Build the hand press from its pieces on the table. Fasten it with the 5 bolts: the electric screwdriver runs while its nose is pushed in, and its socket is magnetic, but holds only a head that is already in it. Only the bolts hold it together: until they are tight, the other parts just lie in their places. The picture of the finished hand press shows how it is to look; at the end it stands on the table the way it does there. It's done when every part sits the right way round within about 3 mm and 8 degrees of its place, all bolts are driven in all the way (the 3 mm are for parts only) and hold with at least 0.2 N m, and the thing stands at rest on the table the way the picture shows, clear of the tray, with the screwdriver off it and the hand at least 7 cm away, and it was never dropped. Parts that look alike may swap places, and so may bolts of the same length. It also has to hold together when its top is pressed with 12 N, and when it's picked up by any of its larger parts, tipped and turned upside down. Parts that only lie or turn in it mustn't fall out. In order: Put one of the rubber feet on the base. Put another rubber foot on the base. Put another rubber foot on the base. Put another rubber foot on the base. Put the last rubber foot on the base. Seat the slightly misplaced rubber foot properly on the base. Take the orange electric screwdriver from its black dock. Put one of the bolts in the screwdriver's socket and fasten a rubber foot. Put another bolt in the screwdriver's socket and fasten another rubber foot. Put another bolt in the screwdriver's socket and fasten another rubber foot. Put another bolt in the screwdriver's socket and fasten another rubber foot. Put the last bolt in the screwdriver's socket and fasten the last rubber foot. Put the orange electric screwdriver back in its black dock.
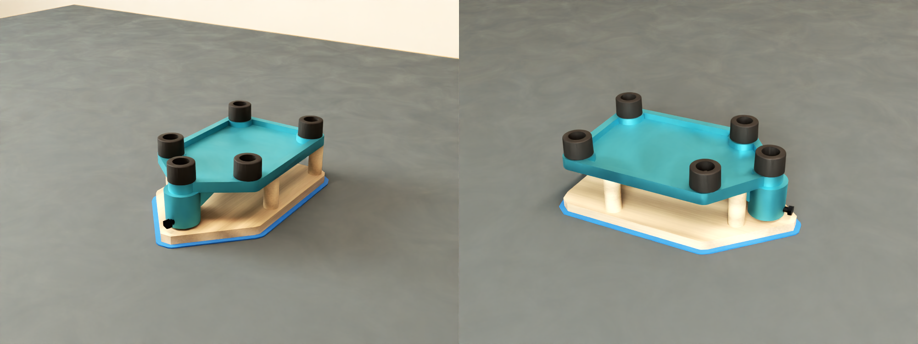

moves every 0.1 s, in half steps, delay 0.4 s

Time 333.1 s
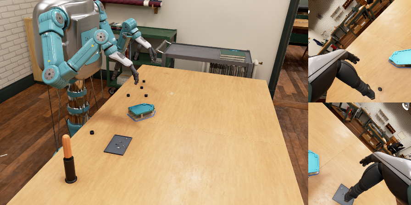C527 R470622547500600500597500474096t515488623i521606624m504606625e392618537 L490627646500600500403500526096t515512623i521394624m504394625e439632692

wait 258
R500504500 L500504500
R500514500e499510496 L500514500e495516493
R500530500e501524492 L500530500e494534487
R502546500e500540488 L502546500e496550486
R502556500e502550488 L502556500e498560486
R500562500e502558488 L500562500e500568484
R500564500500500500500e506564485 L500564500500500500500e502574482
R500564500e509566481 L500564500e505580477
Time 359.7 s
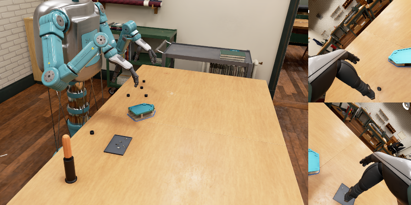C527 R470628547500600500597500474096t515488623i521606624m504606625e391623535 L491633646500600500403500526096t515512623i521394624m504394625e438639690

R500558500e511564476 L498558500e506580471
R498548498e512556472 L498548500e508576467
R498534498e512544470 L498534500e512564466
R498518500e512526472 L498518500e512546468
R498504500
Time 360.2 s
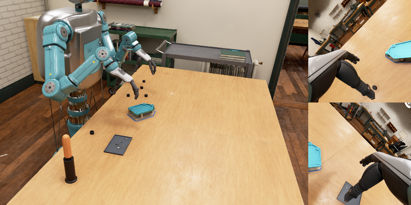C527 R470644547499600500597501474096t515488623i521606624m504606625e390636534 L491649646499600500403499526096t515512623i521394624m504394625e434654688

hold
hold
L500504500500500500500
hold
L500502500
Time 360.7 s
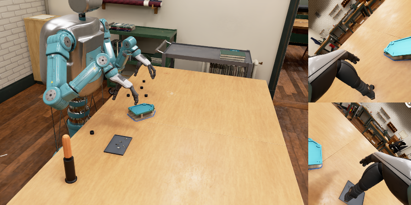C527 R470648547500600500597500474096t515488623i521606624m504606625e391642530 L491654646500600500403500526096t515512623i521394624m504394625e435662683

hold
Li499500500m500508500
Li497500500m500530494
Li495500500m501553474
Li495500500m502551453
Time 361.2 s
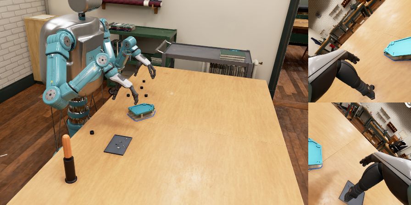C527 R470648547500600500597500474096t515488623i521606624m504606625e391642530 L490654646500600500403500526096t515512623i521394624m504394625e435662683

Lm501530457
Lm501509476
Lm501501492
hold
hold
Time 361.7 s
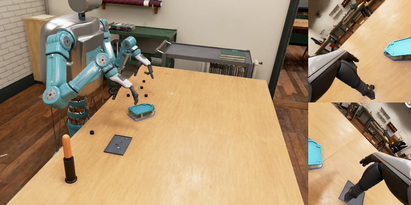C527 R470648547500600500597500474096t515488623i521606624m504606625e391642530 L490654646500600500403500526072t515512623i516395624m505455582e435662683

hold
Ri499500500m500492500
Ri497500500m500470494
Ri495500500m501447474
Ri495500500m502449453
Rm502470457
Rm501491475
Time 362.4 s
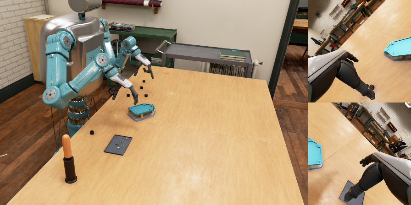C527 R470648547500600500597500474096t515488623i520606624m504594625e391642530 L490654646500600500403500526072t515512623i515395624m506456575e435662683

hold
hold
hold
hold
hold
